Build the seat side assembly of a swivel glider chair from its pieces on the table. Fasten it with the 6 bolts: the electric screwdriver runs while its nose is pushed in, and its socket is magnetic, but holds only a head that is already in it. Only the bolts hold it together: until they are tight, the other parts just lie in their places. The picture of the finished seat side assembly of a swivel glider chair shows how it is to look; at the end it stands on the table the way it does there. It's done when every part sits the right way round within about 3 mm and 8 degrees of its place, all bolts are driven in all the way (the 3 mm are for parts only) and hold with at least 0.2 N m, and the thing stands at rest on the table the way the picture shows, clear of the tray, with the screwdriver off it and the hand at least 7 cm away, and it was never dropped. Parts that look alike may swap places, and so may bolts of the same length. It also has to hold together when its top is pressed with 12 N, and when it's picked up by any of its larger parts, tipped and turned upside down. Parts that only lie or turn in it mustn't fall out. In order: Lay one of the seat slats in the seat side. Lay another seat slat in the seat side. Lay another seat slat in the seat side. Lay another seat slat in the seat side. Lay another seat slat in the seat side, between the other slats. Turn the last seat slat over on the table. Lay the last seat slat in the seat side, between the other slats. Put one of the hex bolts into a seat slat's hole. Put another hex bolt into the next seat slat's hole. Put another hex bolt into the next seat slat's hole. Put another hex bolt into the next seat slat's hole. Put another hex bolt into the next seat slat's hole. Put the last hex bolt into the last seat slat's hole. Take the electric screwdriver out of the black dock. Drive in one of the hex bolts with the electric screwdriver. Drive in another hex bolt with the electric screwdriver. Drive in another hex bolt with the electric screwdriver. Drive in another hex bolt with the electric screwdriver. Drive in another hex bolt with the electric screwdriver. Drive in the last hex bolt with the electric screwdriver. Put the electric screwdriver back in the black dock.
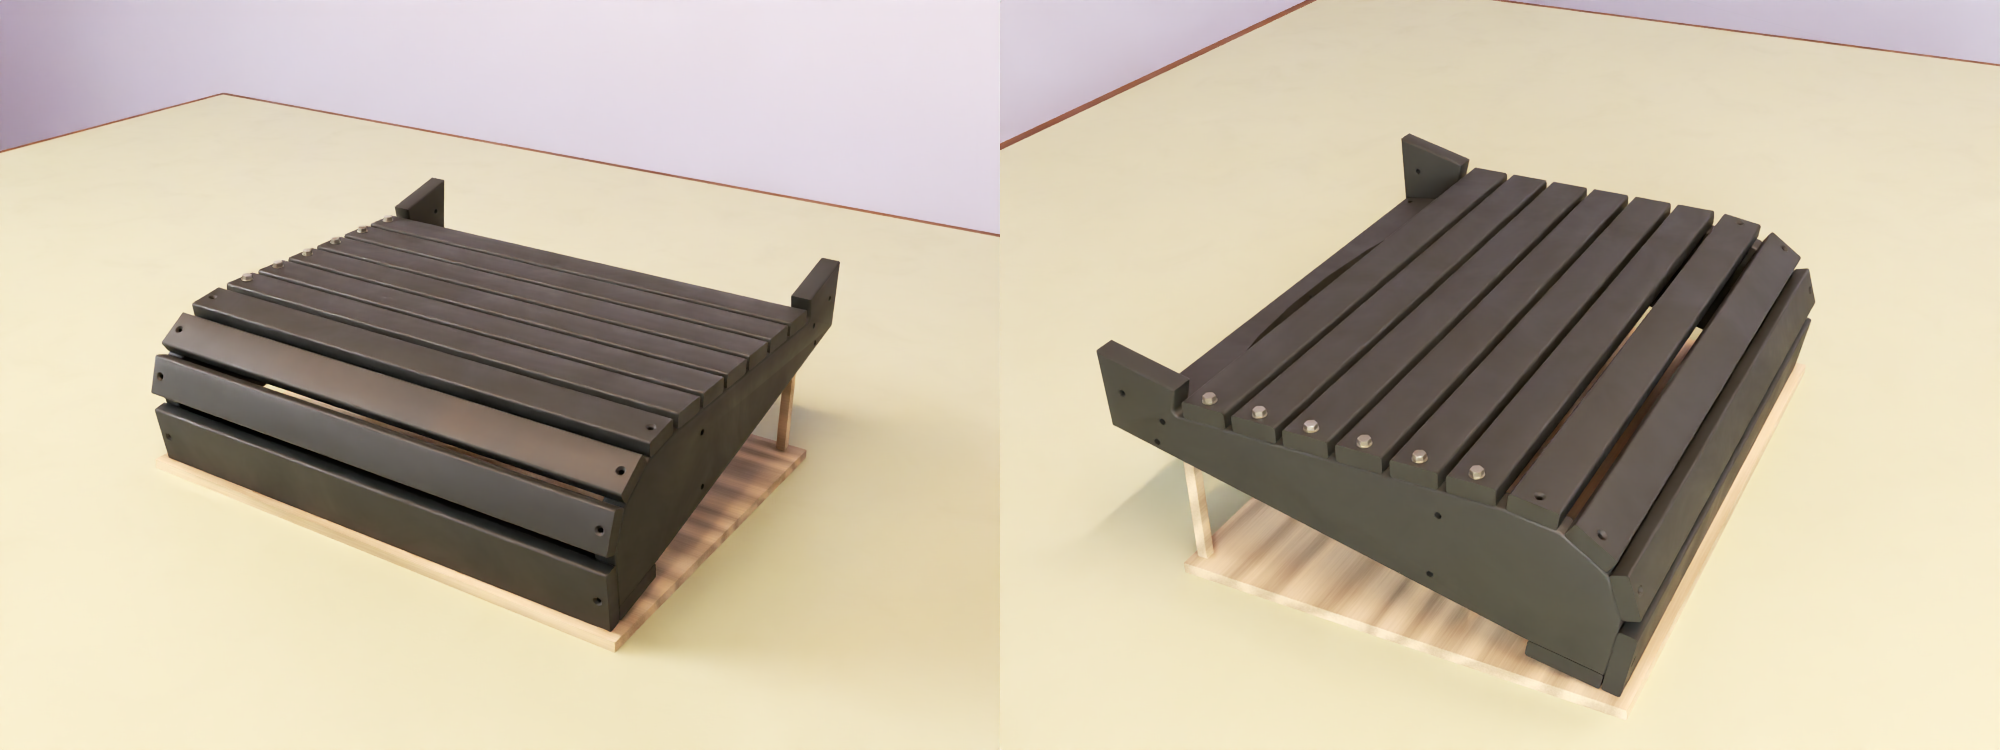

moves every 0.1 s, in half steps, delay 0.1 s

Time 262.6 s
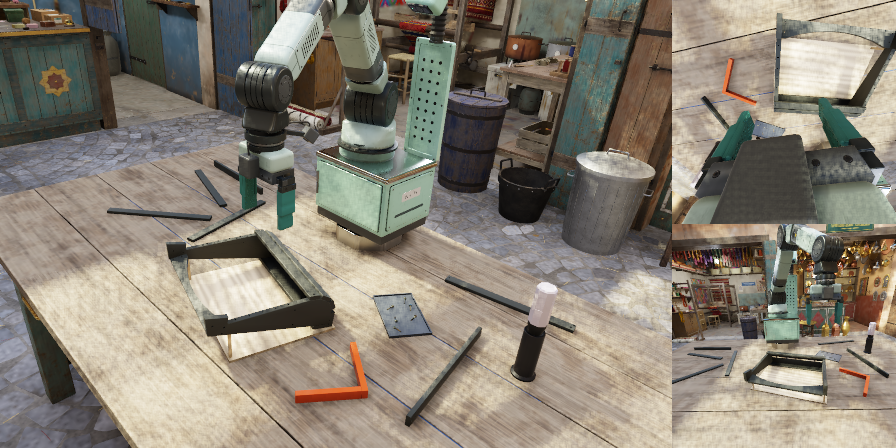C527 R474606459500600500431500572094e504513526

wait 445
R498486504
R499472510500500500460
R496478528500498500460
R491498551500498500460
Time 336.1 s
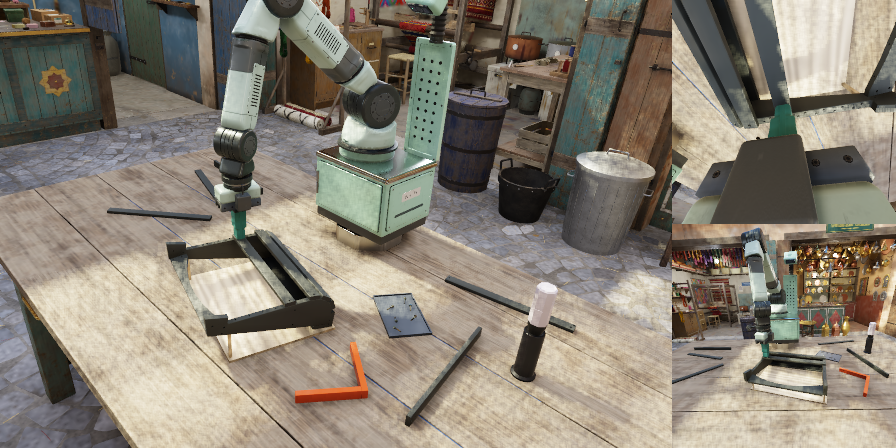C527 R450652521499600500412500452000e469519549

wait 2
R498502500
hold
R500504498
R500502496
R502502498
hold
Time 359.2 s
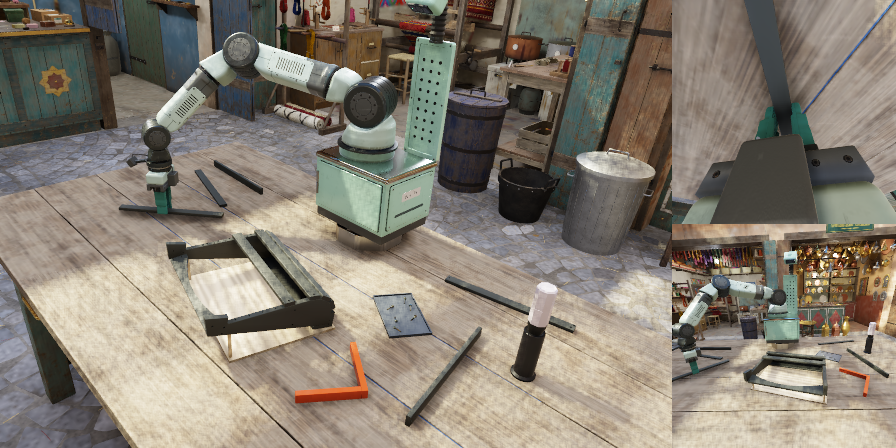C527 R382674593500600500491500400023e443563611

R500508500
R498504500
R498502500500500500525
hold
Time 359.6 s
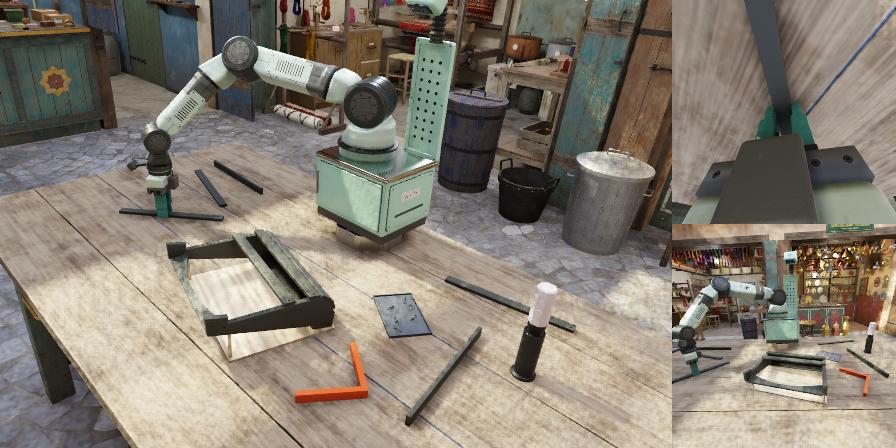C527 R382676593500600500491500400023e442565611

hold
hold
hold
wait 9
R494500500
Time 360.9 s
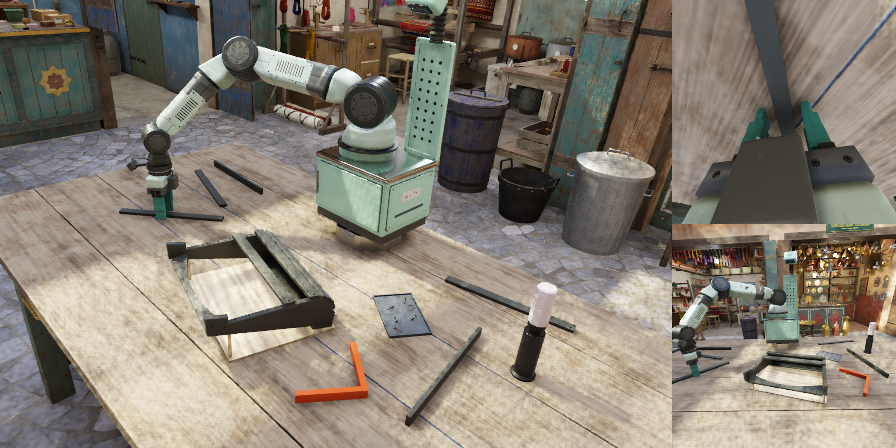C527 R382676593500600500491500400048e442565611

R480496501
R466494500
R456490502
R452490503
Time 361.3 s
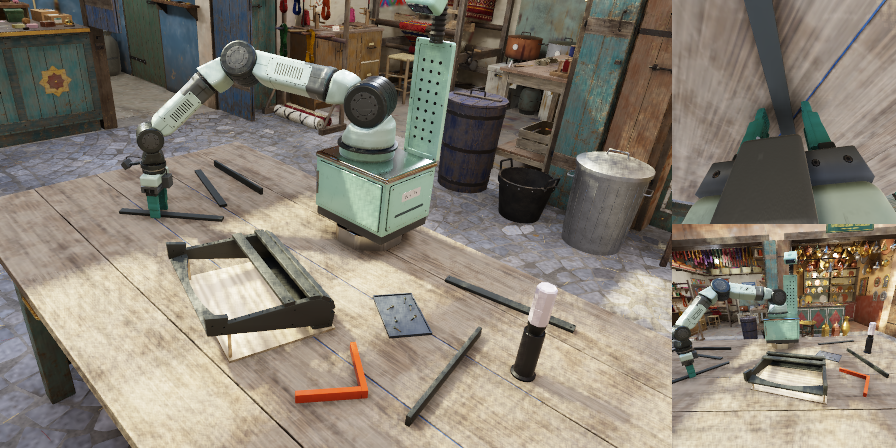C527 R377675593500600500491500400048e441568610

R452490503
R458492502
R468492502
R482496501
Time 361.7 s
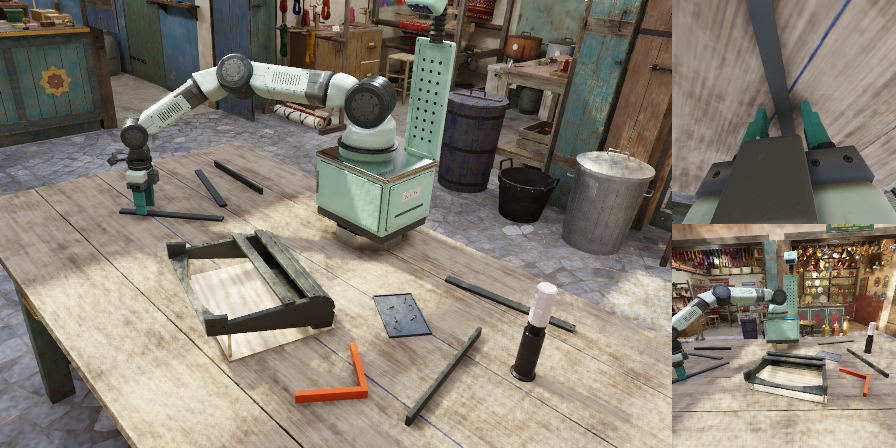C527 R367673594500600499491499400048e439576605

R492498500
hold
hold
hold
hold
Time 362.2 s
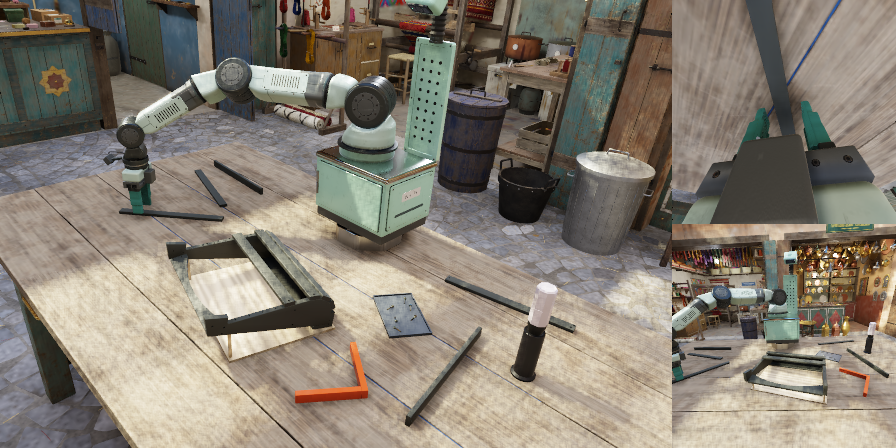C527 R366673594500600500492500400048e439578603

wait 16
R500500500500500500492
R502504500
R506508500
R508510502
R508508502
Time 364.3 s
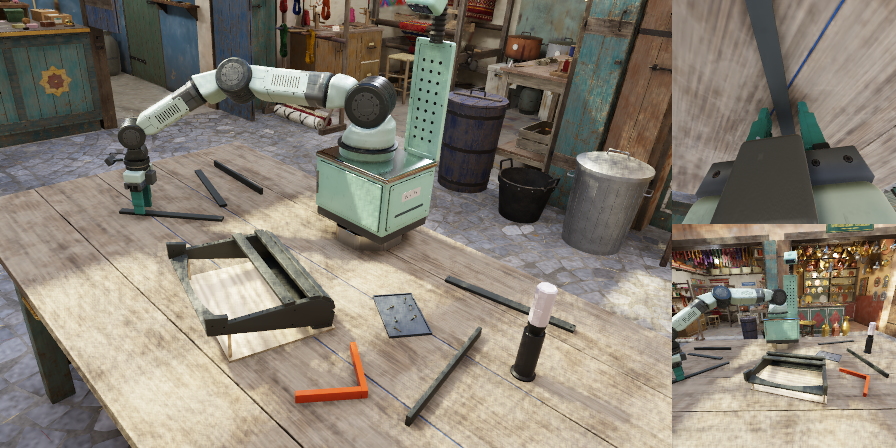C527 R367674594500600500492500400040e439578604

R508508500
R508506500
R508508500
R506508500
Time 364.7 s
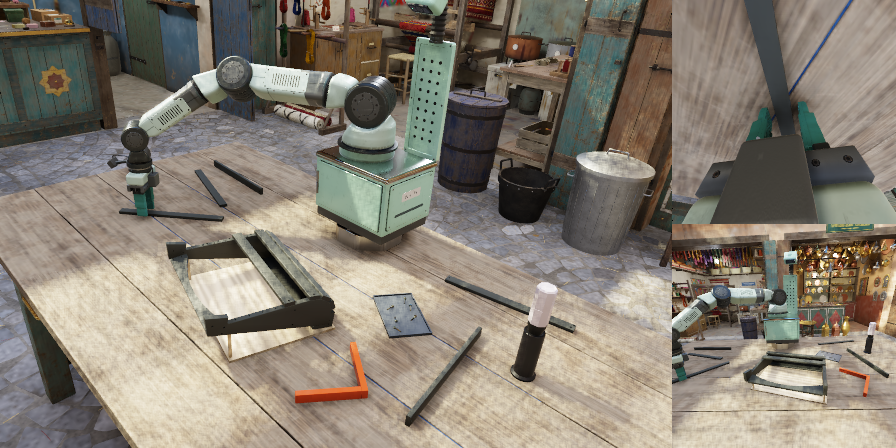C527 R368675594500600500491500400040e439577605

R506508500
R504506502
R500504502
R500504500
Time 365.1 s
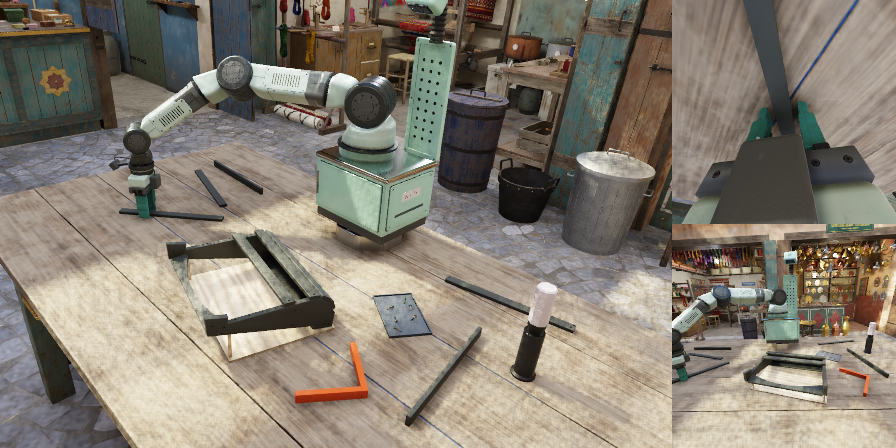C527 R369677594500600500491500400040e439577605

R500506498
R500506500
R500500500
hold
hold
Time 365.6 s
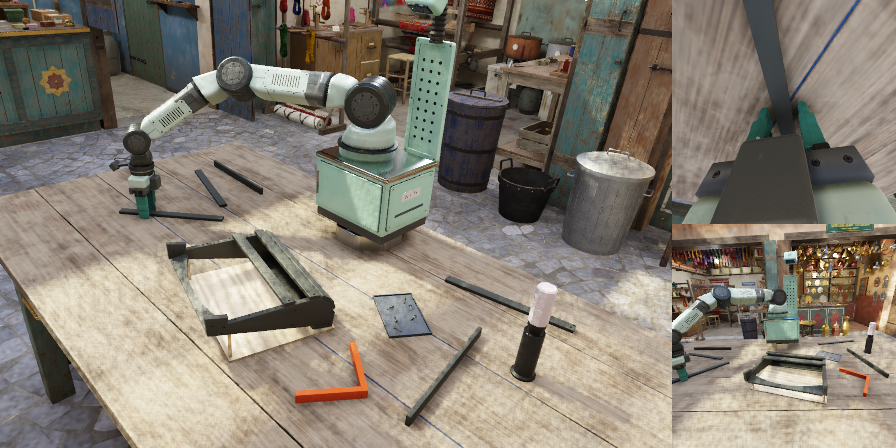C527 R369677594500600500491500400040e439578605

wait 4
R500494500
R498490500500500500470
hold
R500498500
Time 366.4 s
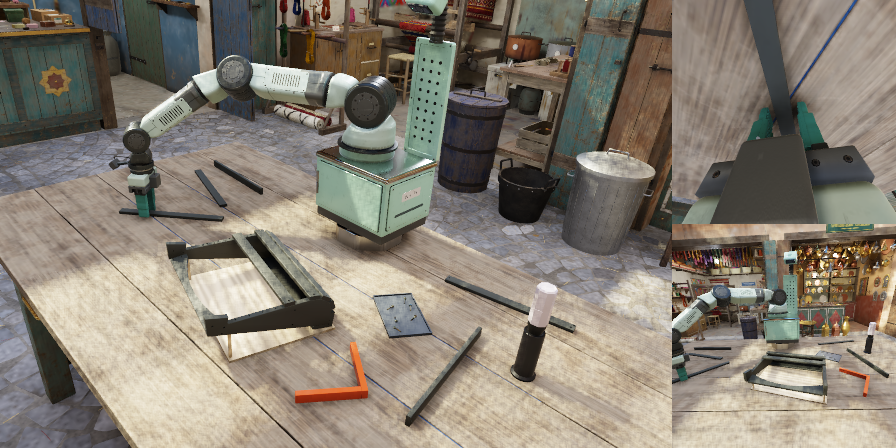C527 R369676594500600500491500400030e439577605

hold
hold
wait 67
R500492500
R502476498
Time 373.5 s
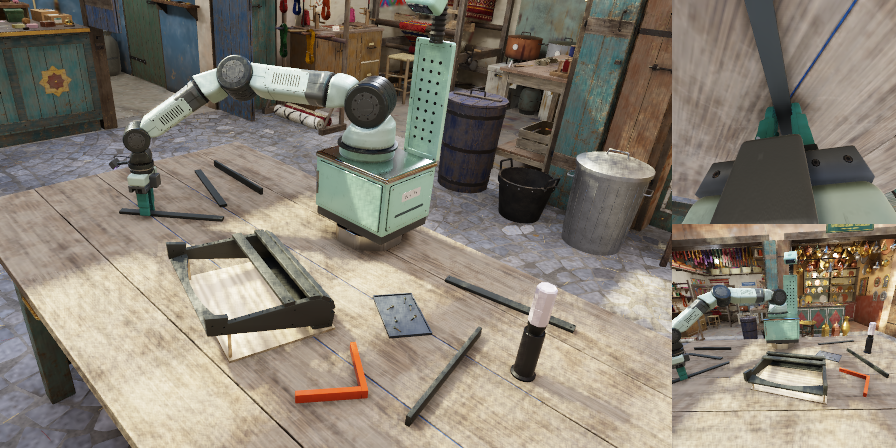C527 R369676594500600500491500400023e439577605

R508456492500502500500
R519438477500506500500
R532432460500508498500
R541436444500512498500
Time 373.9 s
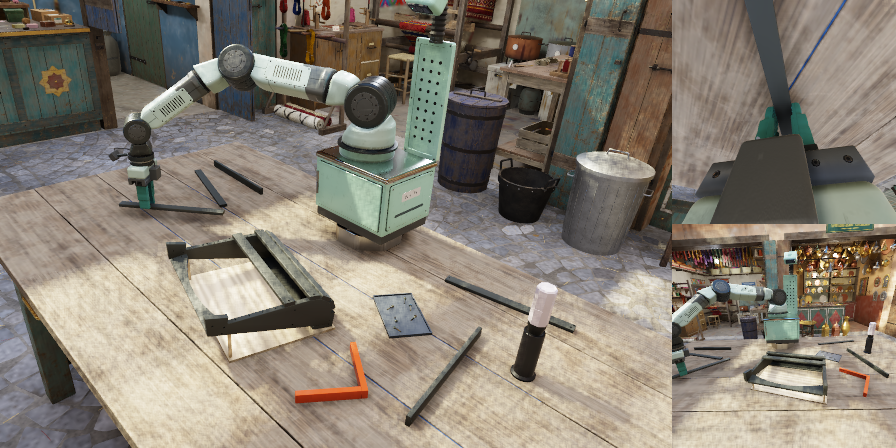C527 R371667592499600500489500401023e440567606

R547440435500514498500
R548440433500514500500
R548440433500516498500
R550442429500516498500
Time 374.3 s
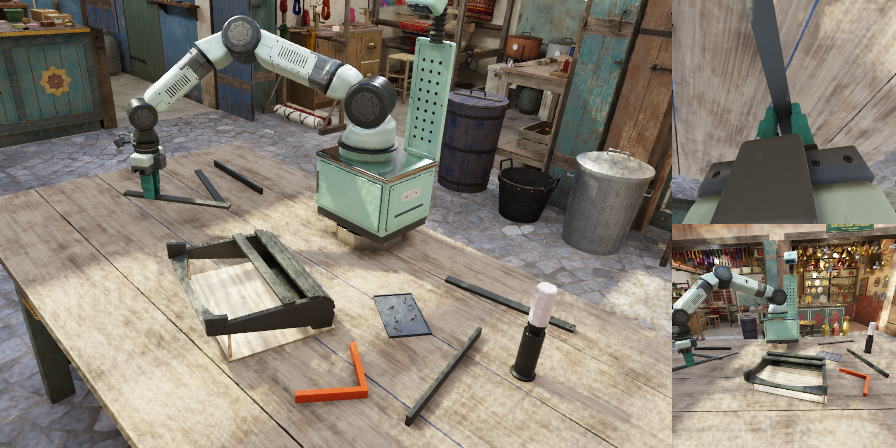C527 R380654579499600500480500402023e444549602

R552448429500516498500
R554458427500518500500
R558468427500520500500
R560480429500520498500
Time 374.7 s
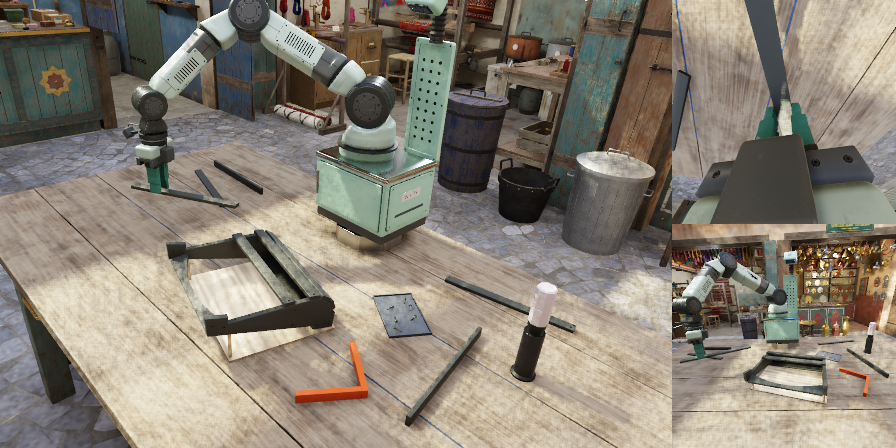C527 R392643563499600500467500406023e450535594

R562490431500520498500
R564494428498522498500
R566496426498522500500
R566500428500522500500
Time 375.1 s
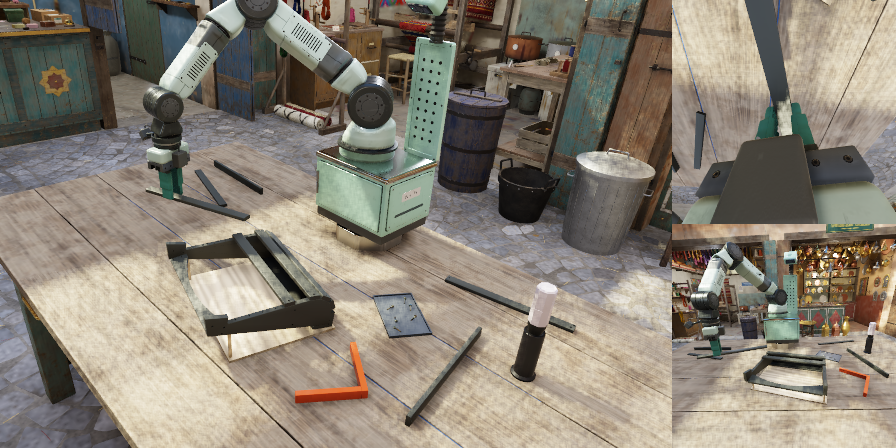C527 R405640547500600500452500412023e454527584

R566500428500524498500
R564500430500526498500
R564500428500526500500
R562500431500526500500
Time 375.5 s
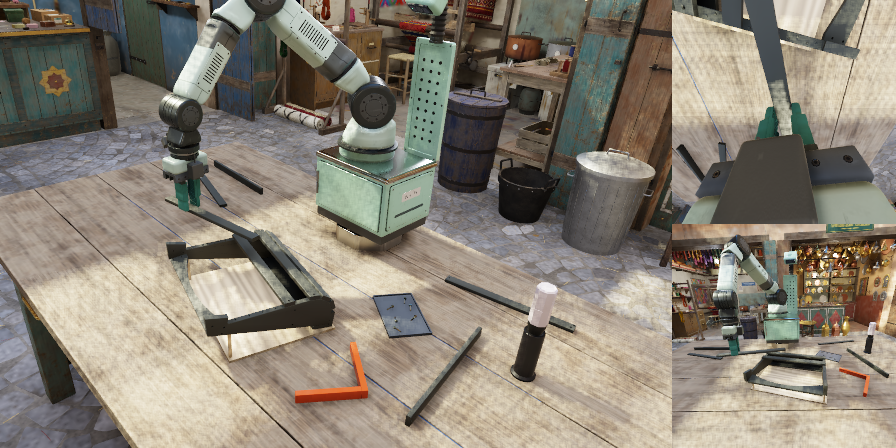C527 R420640531500600500437500423023e459522571

R564500424500526498500
R562504427500526498500
R560504427500526500500
R554504431500524500500
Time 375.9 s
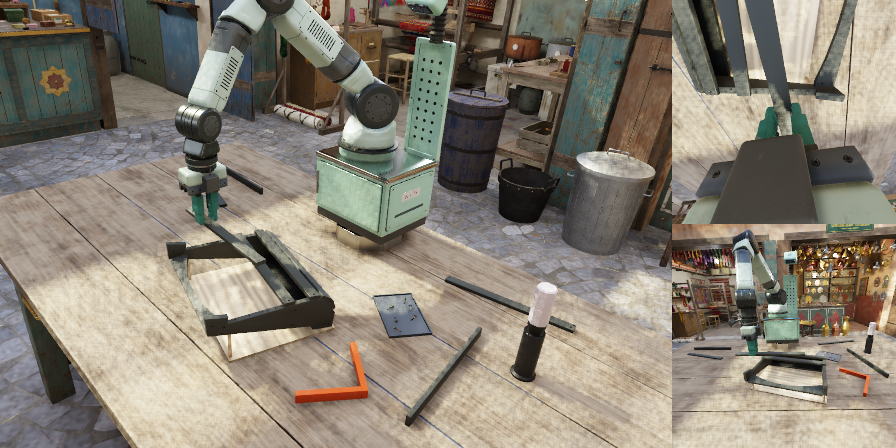C527 R433640516500600500422500437023e465519558

R547510439498520498500
R534522456498516500500
R524530471500512500500
R511530487
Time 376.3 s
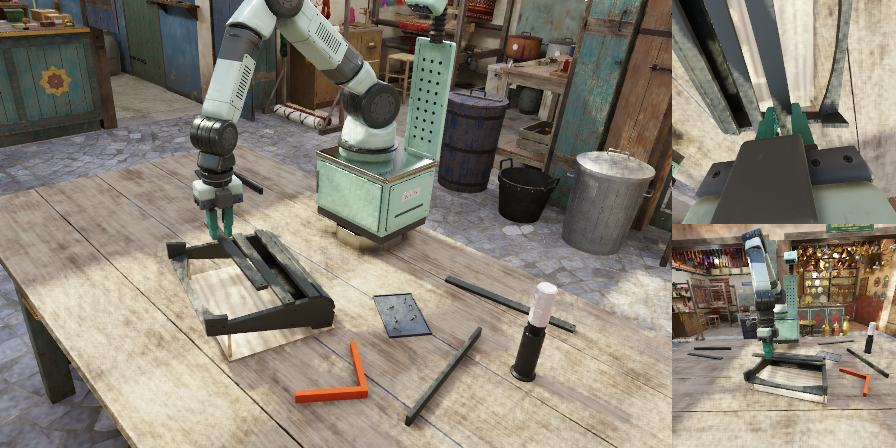C527 R443643503500600500413500450023e469520547

R502520496
R500510498
R500502500
hold
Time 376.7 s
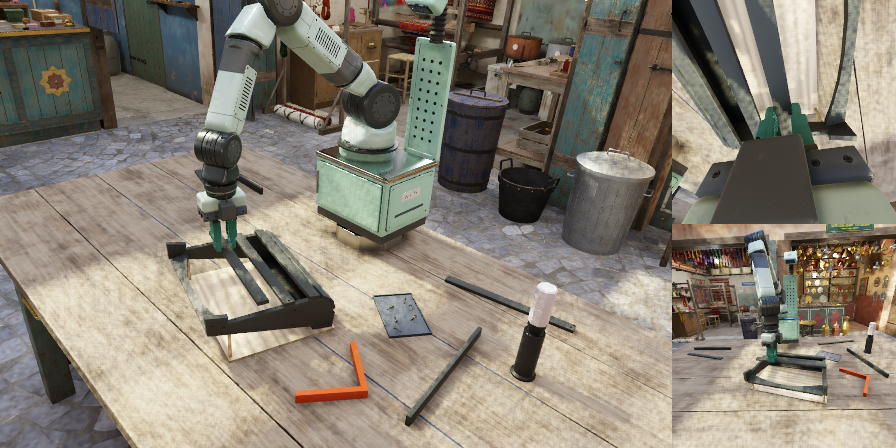C527 R445648501500600500412500452023e468523543

hold
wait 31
R502508500
R502518500
R500518500
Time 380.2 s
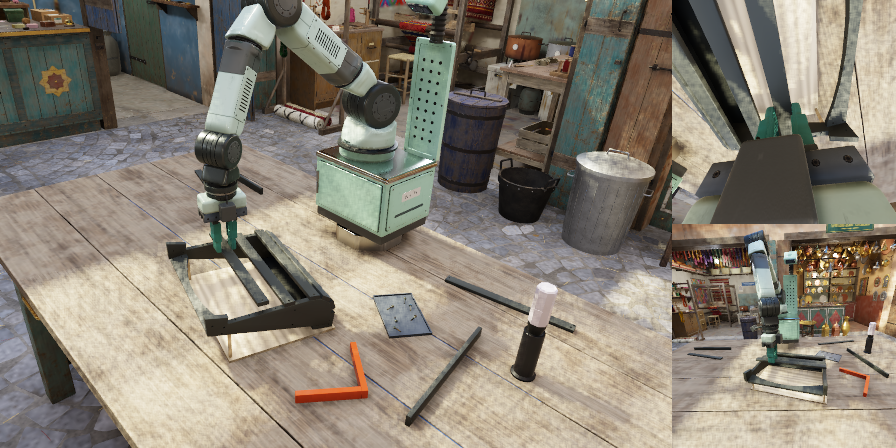C527 R445649501500600500412500452023e468524543

R500512498
R500508498
R500506500500500502500
hold
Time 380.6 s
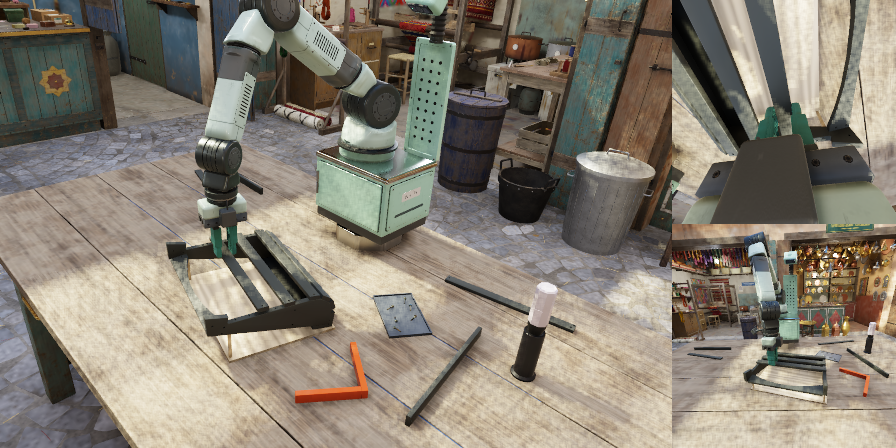C527 R445652501500600500412500452023e467526541

R502500500500500500500
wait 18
R500500502
hold
hold
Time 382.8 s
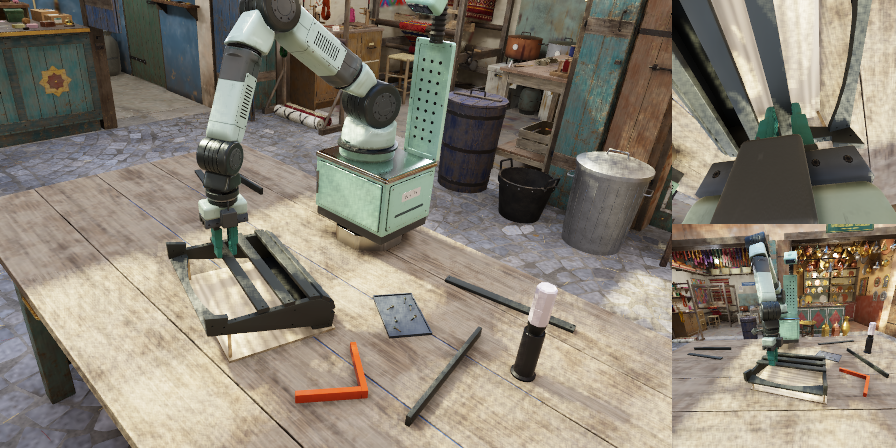C527 R445652501499600500412500452023e468526541

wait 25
R500502500
hold
R502504500
hold
R500502500500500500515
